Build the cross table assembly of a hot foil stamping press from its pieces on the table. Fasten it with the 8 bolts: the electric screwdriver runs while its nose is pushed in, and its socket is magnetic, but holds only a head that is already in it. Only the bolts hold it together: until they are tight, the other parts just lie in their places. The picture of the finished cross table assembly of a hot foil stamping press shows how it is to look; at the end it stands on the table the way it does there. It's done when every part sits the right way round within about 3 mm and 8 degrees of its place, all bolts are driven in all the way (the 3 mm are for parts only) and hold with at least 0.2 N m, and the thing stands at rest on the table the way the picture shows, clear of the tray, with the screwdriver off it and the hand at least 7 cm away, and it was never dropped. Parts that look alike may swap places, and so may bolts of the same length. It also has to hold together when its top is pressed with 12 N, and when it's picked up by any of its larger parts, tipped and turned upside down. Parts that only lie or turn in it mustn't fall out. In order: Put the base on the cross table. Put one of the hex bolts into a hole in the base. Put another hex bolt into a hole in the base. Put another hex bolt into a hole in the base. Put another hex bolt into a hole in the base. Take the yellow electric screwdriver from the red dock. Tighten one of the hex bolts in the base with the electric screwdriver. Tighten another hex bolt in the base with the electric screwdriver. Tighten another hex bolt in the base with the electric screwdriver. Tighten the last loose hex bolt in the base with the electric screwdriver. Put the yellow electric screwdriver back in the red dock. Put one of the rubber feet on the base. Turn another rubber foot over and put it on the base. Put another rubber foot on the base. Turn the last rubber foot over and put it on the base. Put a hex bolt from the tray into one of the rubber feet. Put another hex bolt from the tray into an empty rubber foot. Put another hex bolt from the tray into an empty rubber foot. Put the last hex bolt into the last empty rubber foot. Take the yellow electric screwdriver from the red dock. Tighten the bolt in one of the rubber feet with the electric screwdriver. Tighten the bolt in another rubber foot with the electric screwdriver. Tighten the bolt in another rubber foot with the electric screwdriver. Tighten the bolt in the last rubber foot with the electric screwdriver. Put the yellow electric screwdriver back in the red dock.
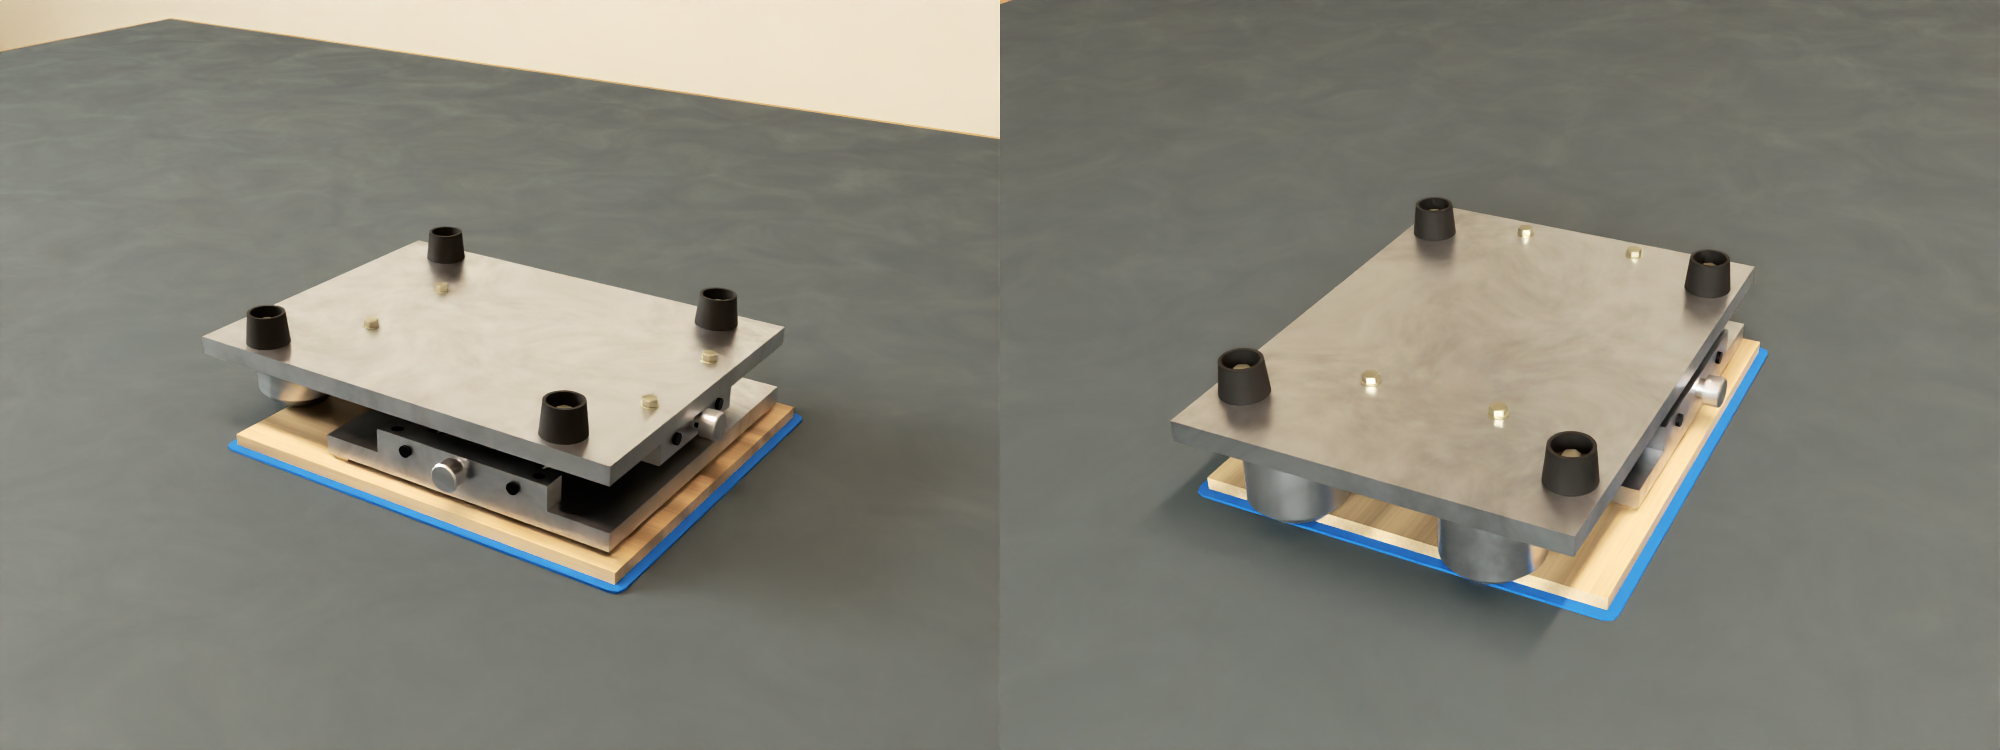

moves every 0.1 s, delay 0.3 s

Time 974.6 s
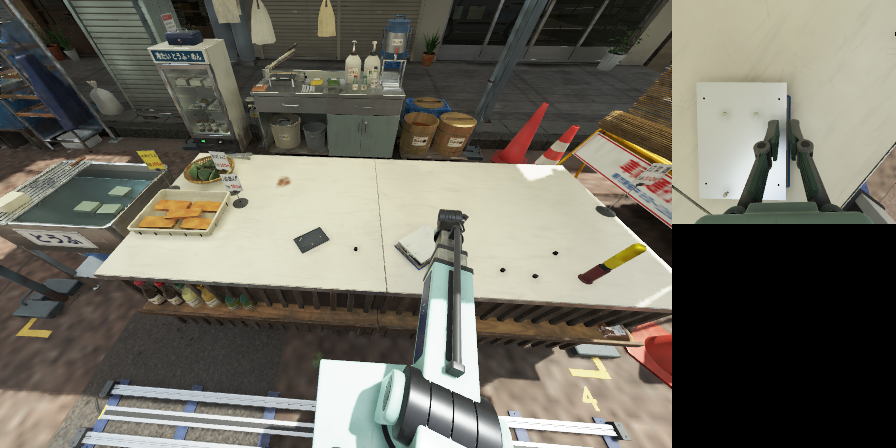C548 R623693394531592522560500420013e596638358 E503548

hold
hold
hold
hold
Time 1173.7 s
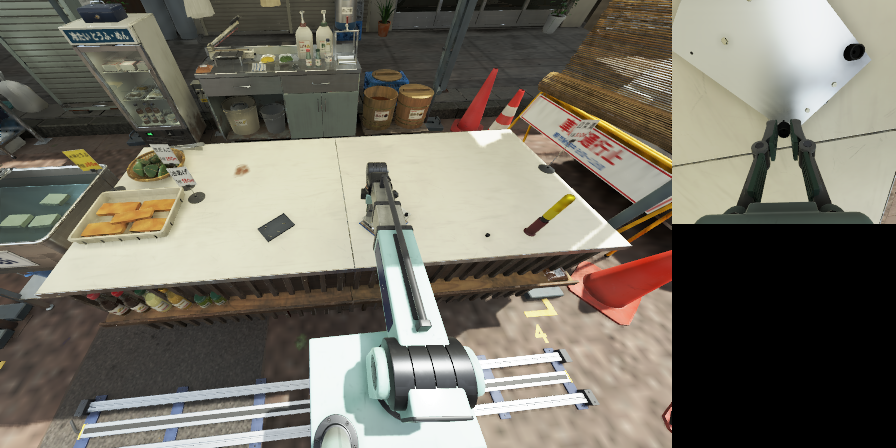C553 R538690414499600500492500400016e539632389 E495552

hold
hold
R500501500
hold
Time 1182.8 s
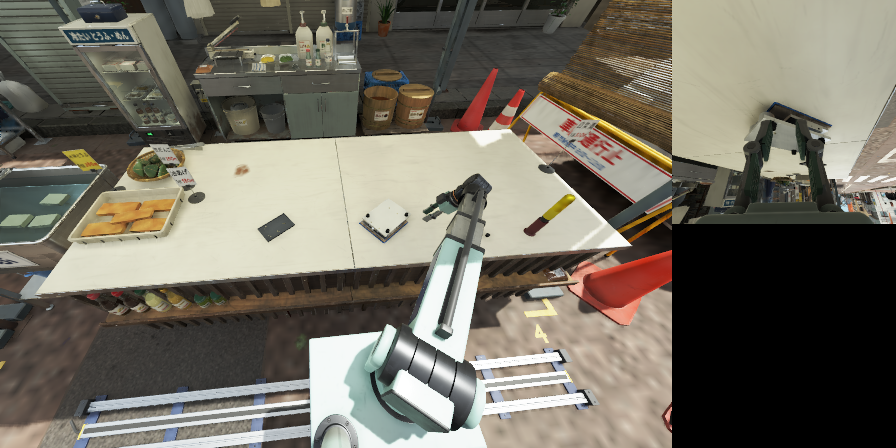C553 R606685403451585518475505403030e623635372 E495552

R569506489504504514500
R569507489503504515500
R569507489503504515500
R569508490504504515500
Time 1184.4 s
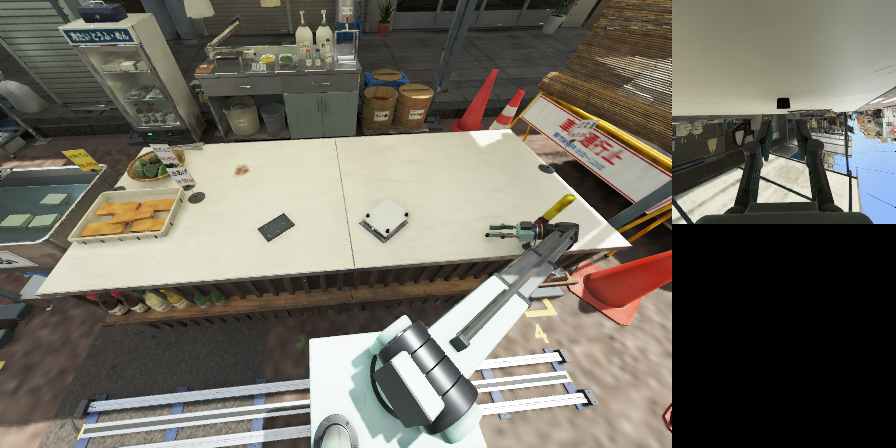C553 R677700392419545538458501409030e702668358 E495552

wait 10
R500502499
R500505499
R501509499
R501511500
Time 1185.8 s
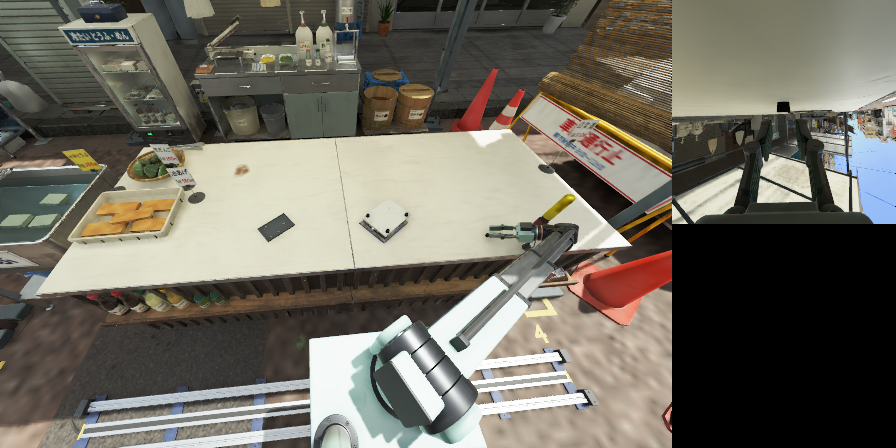C553 R677700392419545538458500409030e702669358 E495552

R501513500
R501512500
R500509499
R500506499
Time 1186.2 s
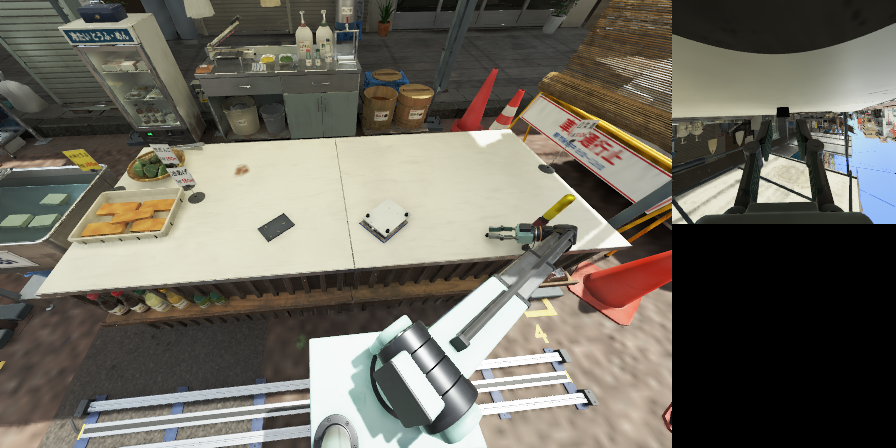C553 R677703392419545538458500409030e702671358 E495552

hold
hold
R500501500500500500483
hold
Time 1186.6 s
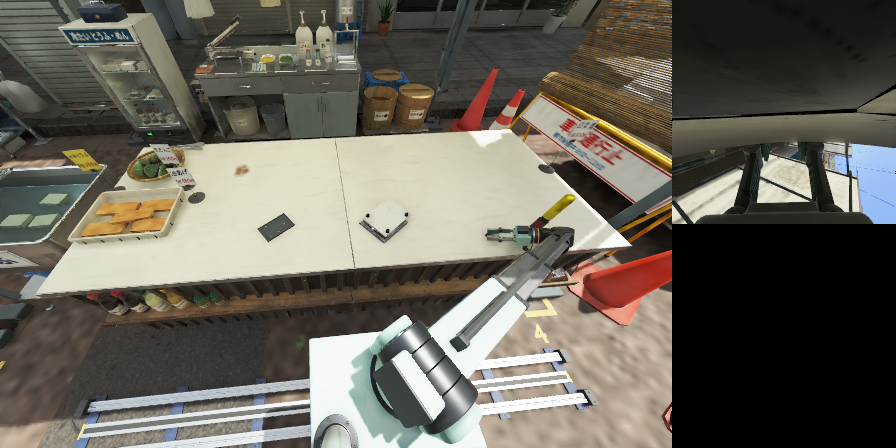C553 R677705391419545538458500409031e702673357 E495552

hold
hold
hold
hold
hold
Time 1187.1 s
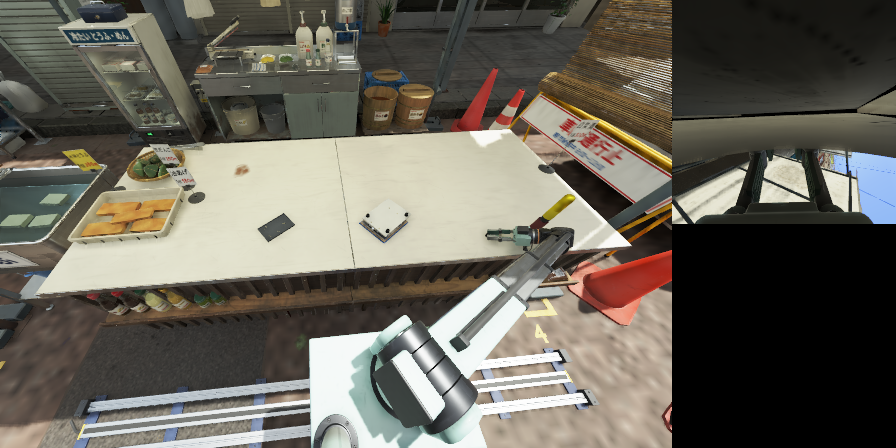C553 R677705392419544538458501409017e702674357 E495552

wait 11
R500499500
R500497500499500498500
R499494500497500493500
R498492501494500487500
R497491501490500478500
R496493502486500470500
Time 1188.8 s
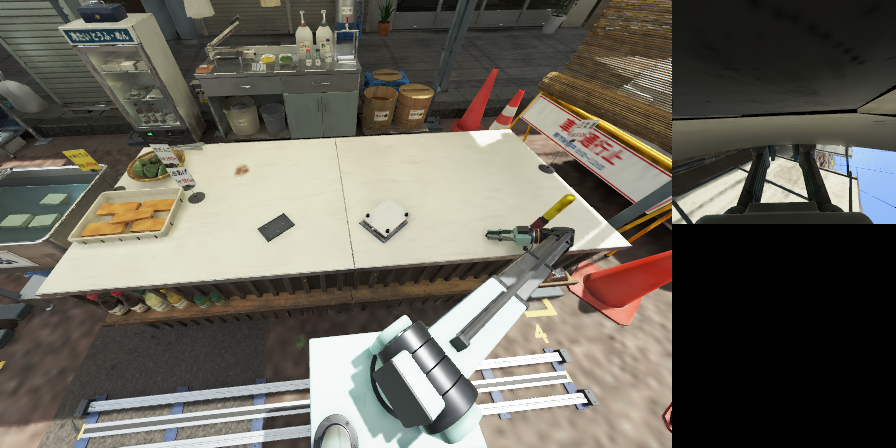C553 R677704391420548537458501409017e702672357 E495552

R496494502484500464500
R496495502482500461500
R496497502482500460500
R496498502482500460500
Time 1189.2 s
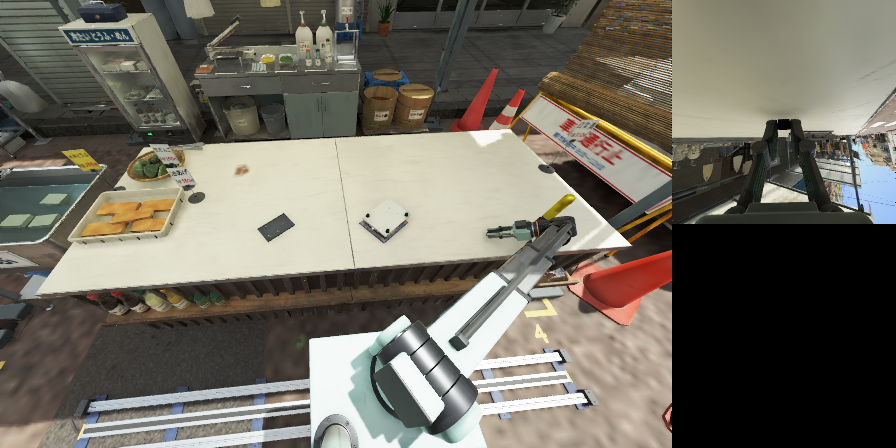C553 R676702392436571530458500409017e691658361 E495552

R495500502482500460500
R495501502482500460500
R495503503481500459500
R495503503482500461500
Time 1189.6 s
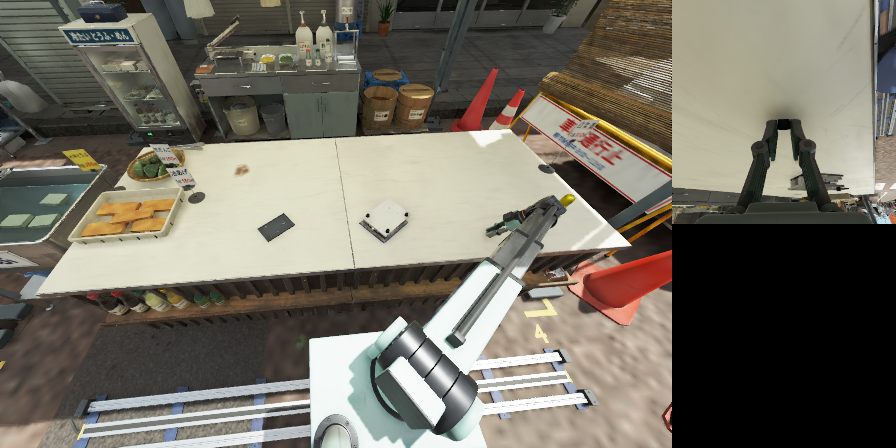C553 R674702393477597510458500409017e671645369 E495552

R496505503484500464500
R496505502487500470500
R498506501491500479500
R498506501494500488500
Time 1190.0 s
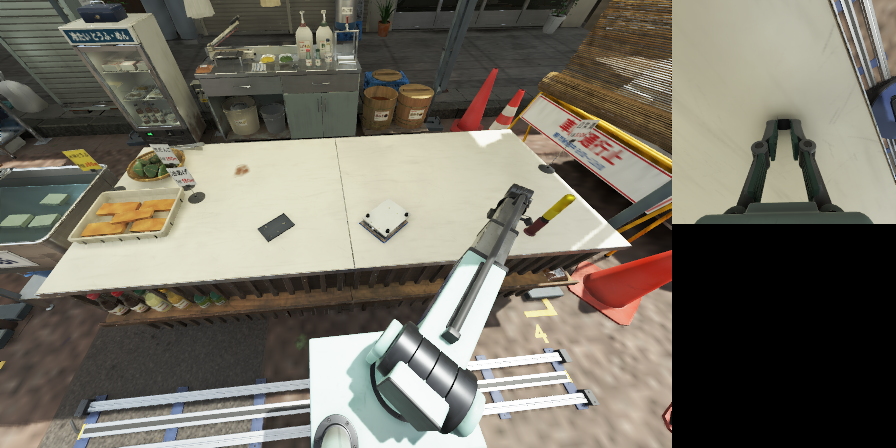C553 R672703394513599493458499409017e648644379 E495552

R500505500497500494500
R500504500
hold
R500501500500500500515
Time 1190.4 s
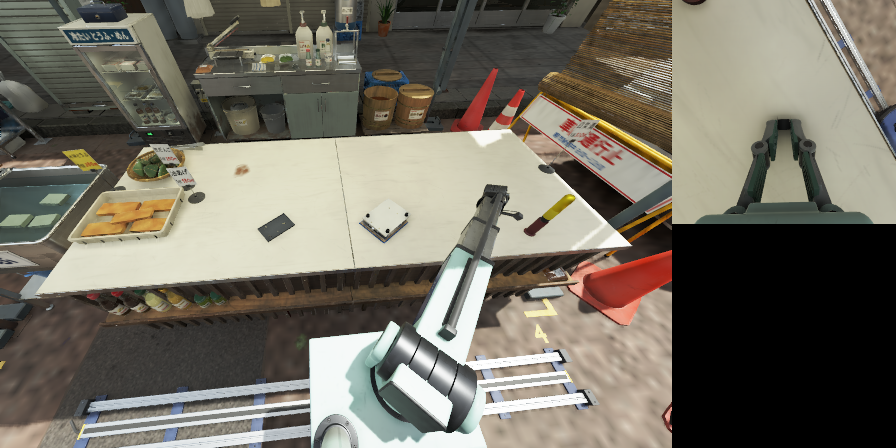C553 R672705394531594485458499409017e639648383 E495552

R500501500500500500507
hold
hold
hold
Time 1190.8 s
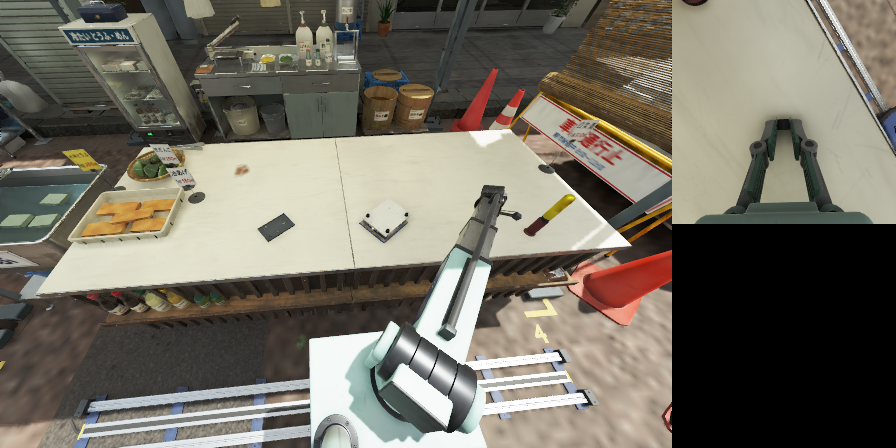C553 R672705394532593484458499409032e638648383 E495552

hold
R500501500500500501500
R501500500501500503500
R501498500503500507500
R502498499506500514500
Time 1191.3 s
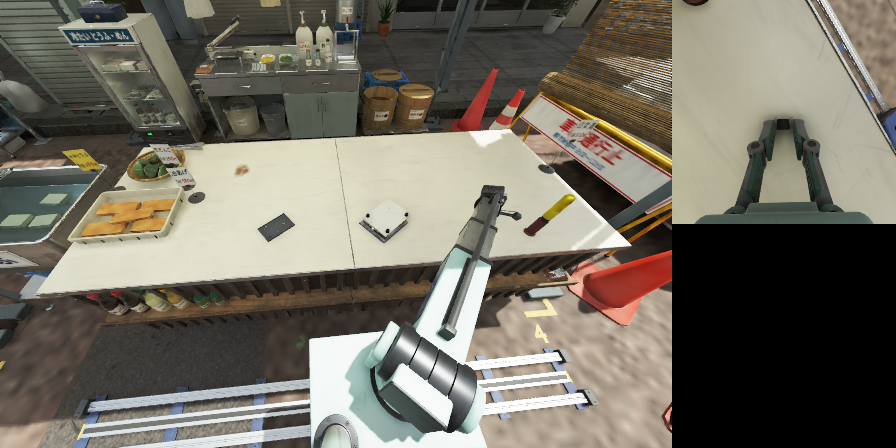C553 R672705394533593484458499409024e638648383 E495552

R503497498510500521500
R504498498514500530500
R506498498517500536500
R506497498518500539500
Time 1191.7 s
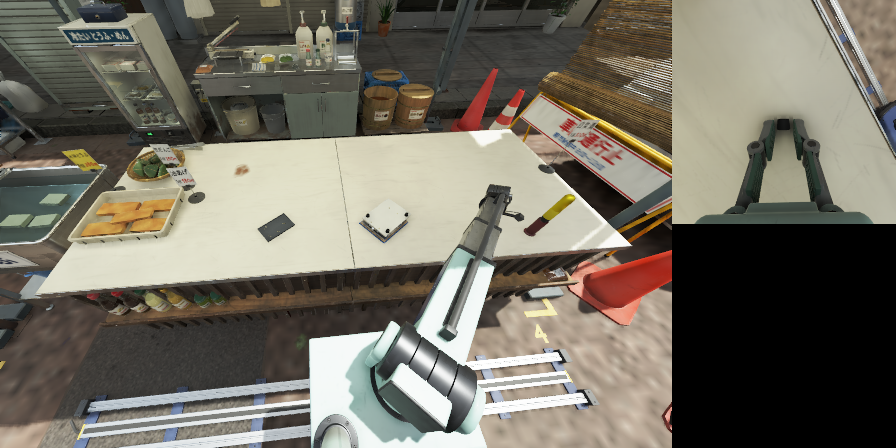C553 R672704394521597489458499409024e644646381 E495552

R507496498519500540500
R507496498519500541500
R507497498519500541500
R507499497520500541500
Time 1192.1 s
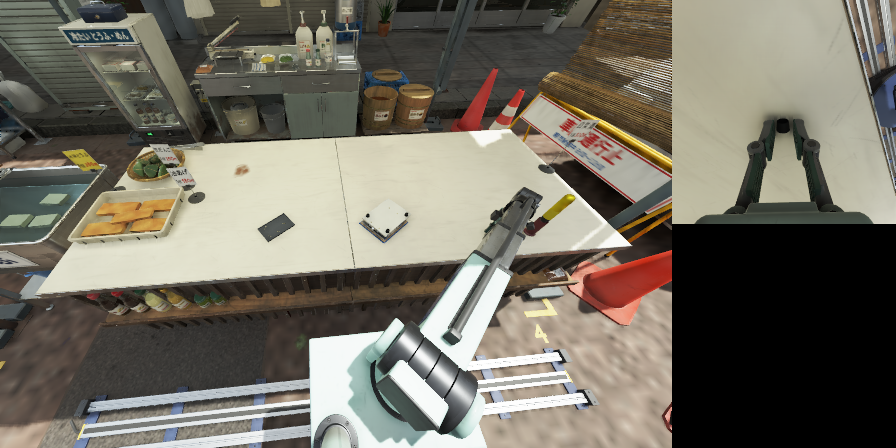C553 R674704393482598508458499409024e666645372 E495552

R506501497519500541500
R506502497519500540500
R505502497517500536500
R505502497513500528500
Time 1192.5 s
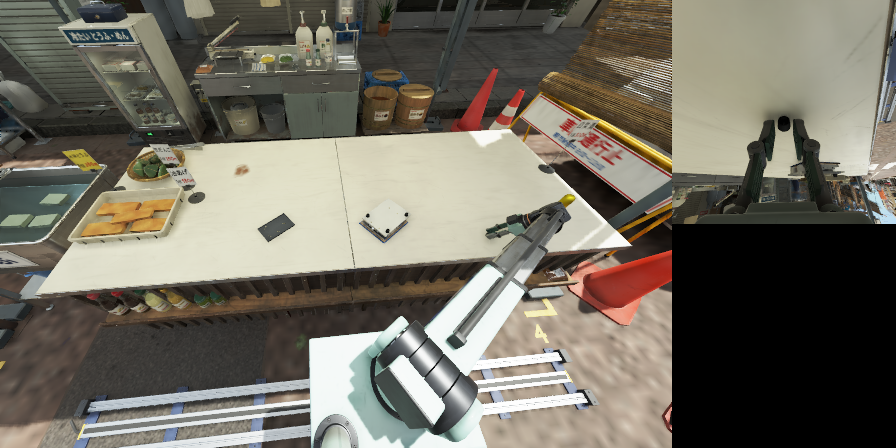C553 R676704392439574529458500409024e688655363 E495552

R503501498509500520500
hold
hold
R500501500501500502500
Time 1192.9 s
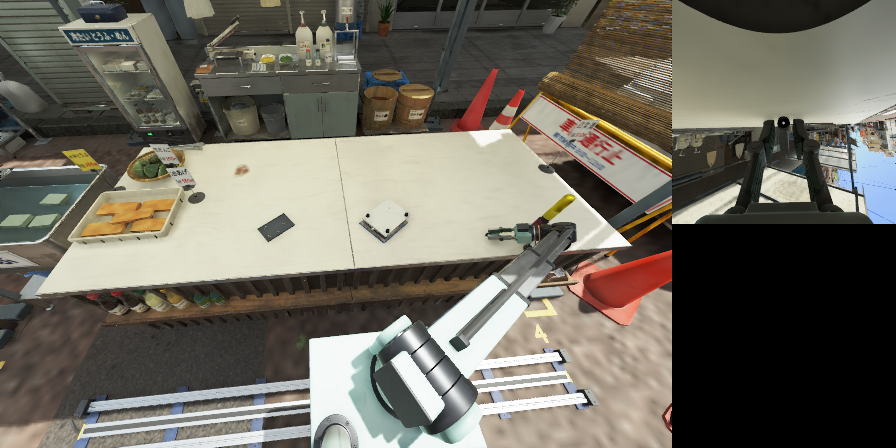C553 R678704391421549537458501409024e701670357 E495552

hold
hold
R500500500
hold
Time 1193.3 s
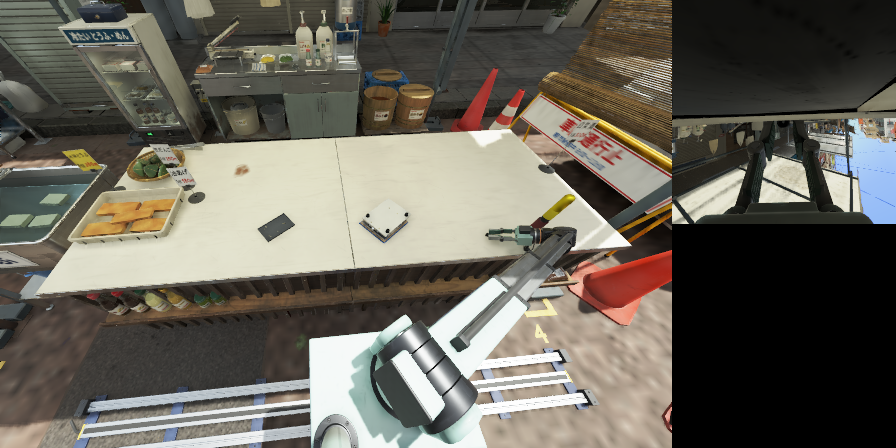C553 R678704391419545538458500409024e703673357 E495552

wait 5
R500501500
hold
R500503500
R500503500
R500503501
R500502501500500500489
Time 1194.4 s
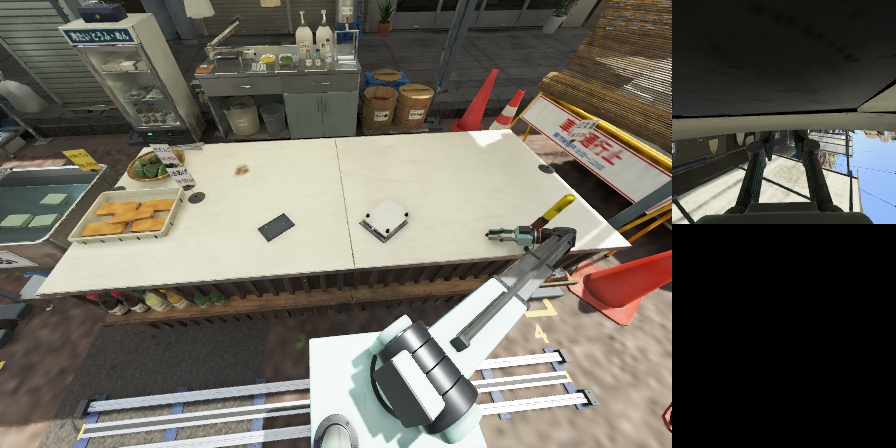C553 R678705391419544538458500409024e703673357 E495552

R500502501
hold
hold
hold
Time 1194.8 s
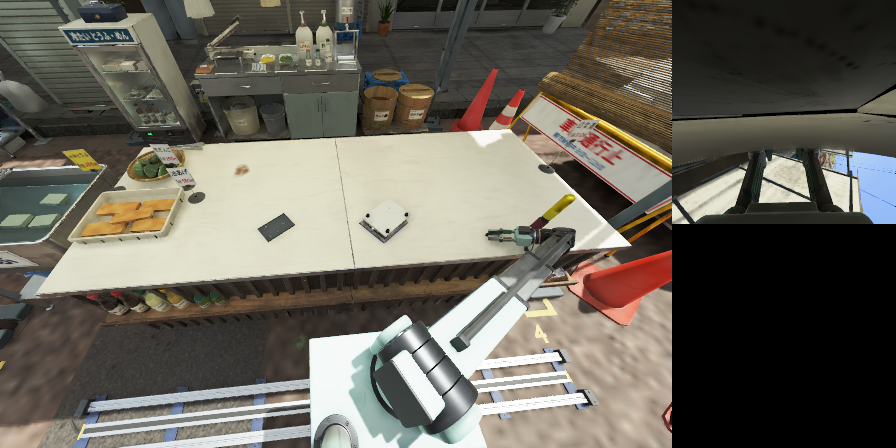C553 R678705391419544538458501409019e703674357 E495552

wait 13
R500500500
R500496500
R498489500500499498500
R492479503502496495500
R482473507504493491500
R469470512507488485500
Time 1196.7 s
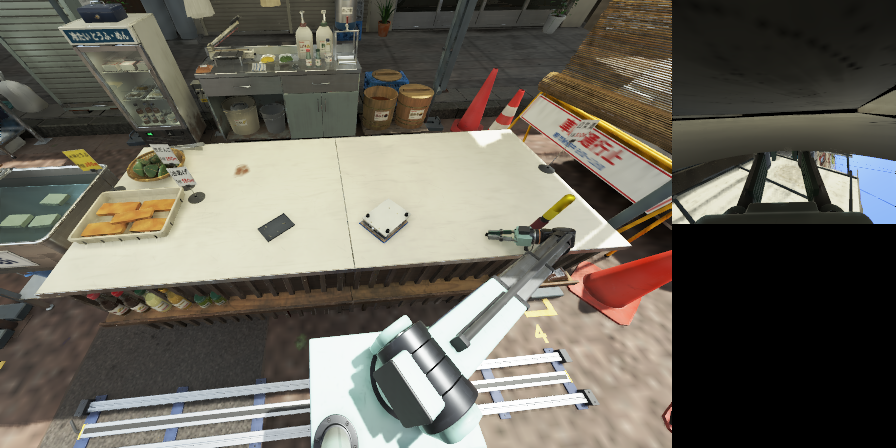C553 R678705391419544538458501409015e703673357 E495552

R457472516509485481500
R447476518511482477500
R441482520512481476500
R439485521512481475500
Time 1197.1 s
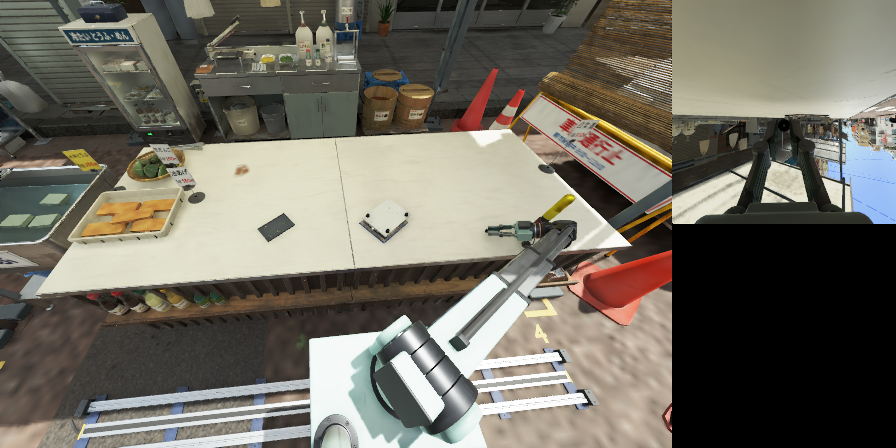C553 R670696394422553533468511406015e694660362 E495552

R438487522512481475500
R438488522512481475500
R438490522512480475500
R438490522512480475500
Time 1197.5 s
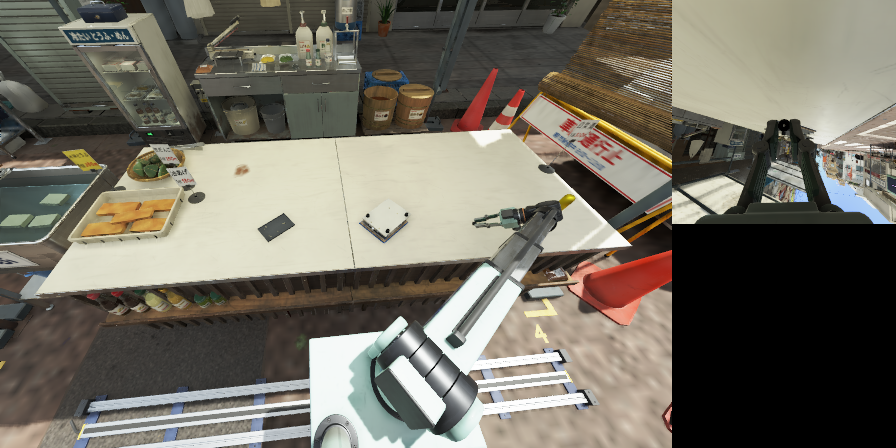C553 R652690401433569525493528404015e671647370 E495552

R437491522512480474500
R437492522512481474500
R437492522512481475500
R437493523512481475500
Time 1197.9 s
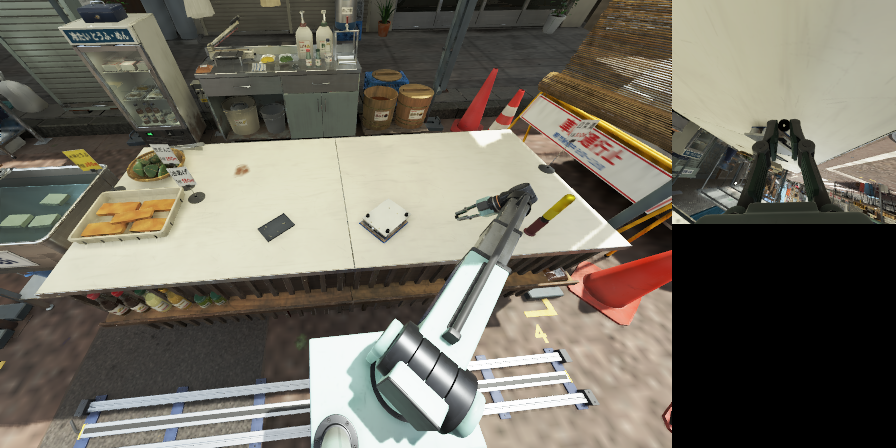C553 R632687408449583522523538410015e644638377 E495552

R437494524512481475500
R437494524512480475500
R437494523513480475500
R438496522513480475500
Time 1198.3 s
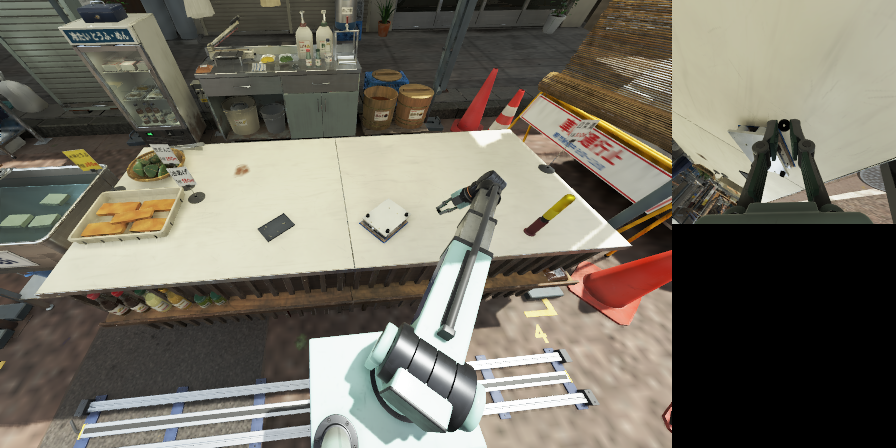C553 R612685416469592524552538423015e616632380 E495552

R437498522513481475500
R437498523512481475500
R437499525512481475500
R439502524512481475500
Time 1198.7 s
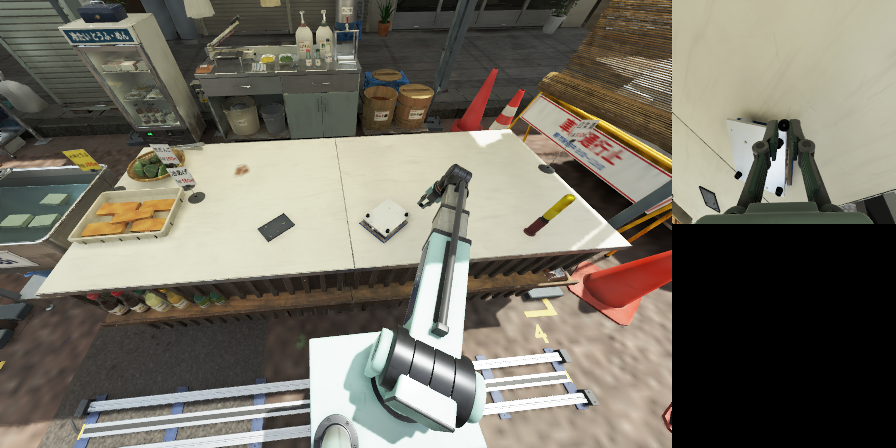C553 R595684422486594531574531440015e589629381 E495552

R443507523512481476500
R452513519510484479500
R463516514508487484500
R476516509505492490500
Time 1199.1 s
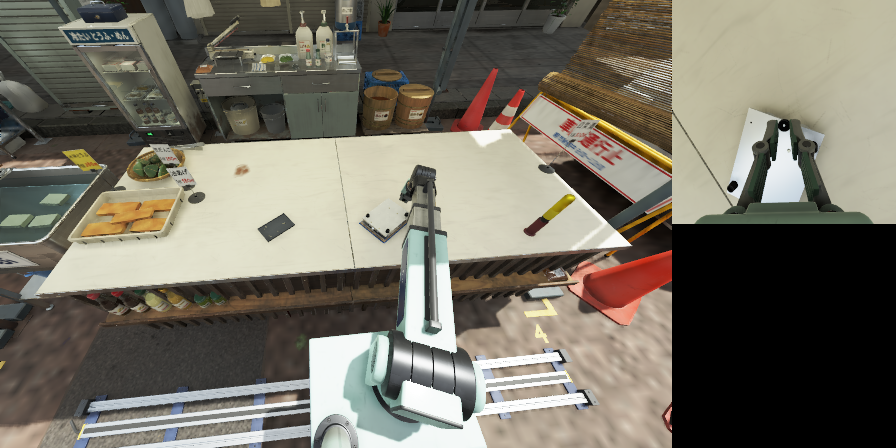C553 R573684430506590543592512462015e565632381 E495552

R487512505503495494500
R495508502
R498504501501499499500
hold
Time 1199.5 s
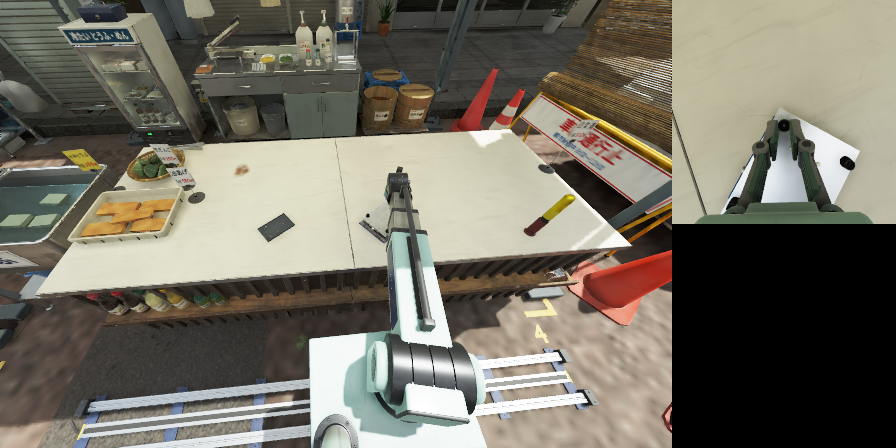C553 R564689434514586550596500473015e553638381 E495552

hold
hold
hold
hold
